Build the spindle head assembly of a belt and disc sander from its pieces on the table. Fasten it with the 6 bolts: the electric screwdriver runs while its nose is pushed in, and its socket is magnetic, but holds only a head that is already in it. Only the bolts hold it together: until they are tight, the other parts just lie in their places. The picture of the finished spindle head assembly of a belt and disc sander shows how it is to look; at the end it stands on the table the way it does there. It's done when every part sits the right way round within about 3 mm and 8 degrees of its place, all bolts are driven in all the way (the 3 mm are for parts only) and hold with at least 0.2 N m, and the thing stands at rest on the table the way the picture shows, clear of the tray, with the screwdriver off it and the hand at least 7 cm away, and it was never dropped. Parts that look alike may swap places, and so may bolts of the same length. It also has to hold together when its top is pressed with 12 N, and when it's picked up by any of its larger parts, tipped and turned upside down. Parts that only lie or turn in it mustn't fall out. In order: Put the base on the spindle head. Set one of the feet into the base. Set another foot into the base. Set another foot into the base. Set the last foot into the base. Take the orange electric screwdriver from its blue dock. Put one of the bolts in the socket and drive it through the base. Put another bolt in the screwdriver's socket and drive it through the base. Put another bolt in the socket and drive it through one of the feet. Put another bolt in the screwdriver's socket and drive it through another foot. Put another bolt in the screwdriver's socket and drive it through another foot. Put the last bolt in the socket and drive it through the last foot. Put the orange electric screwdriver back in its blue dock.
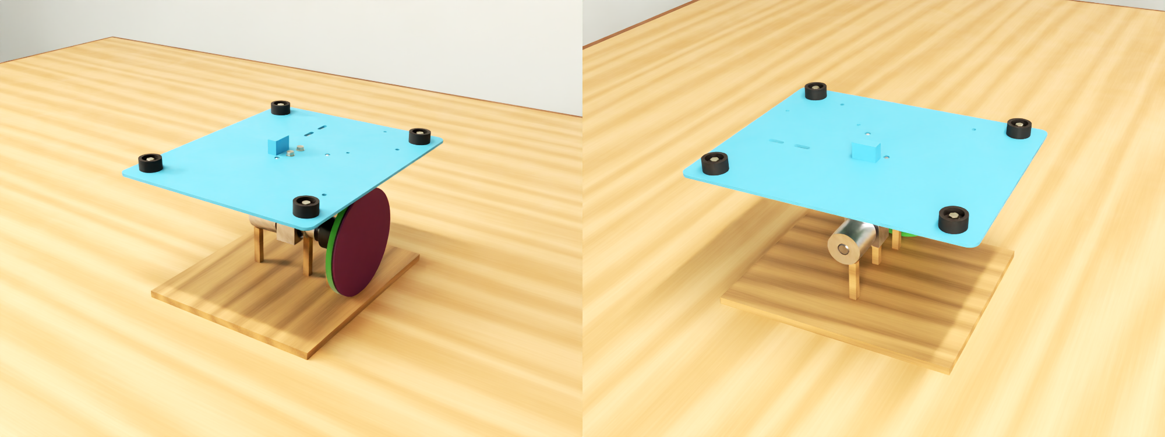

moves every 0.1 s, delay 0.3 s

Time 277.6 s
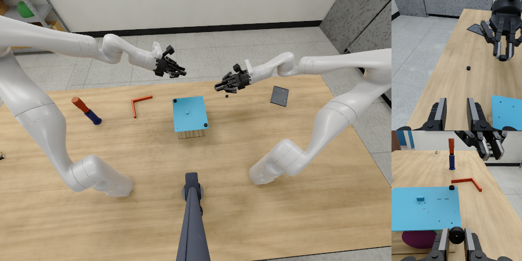C562 R529660397406532491490499600017e655596354 L485648412582552524528501404024e370563347

R484487502499500515500 L518504481503508481500
R483492500499500510500 L520504481503508481500
R487497500499500505500 L521504482502507482500
R492499499 L523504484502506484500
R499499500 L523504490501505488500
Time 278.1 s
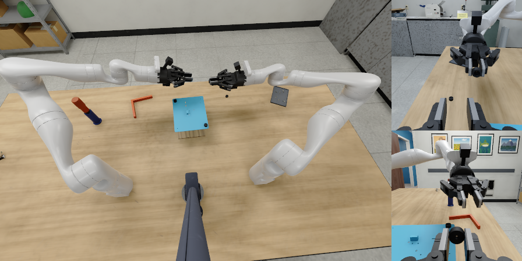C562 R521652399400501491491499600017e660624359 L494649403597521515515501401024e348606360

L521504496500503493500
L516501499
L508501500500500499500
hold
hold
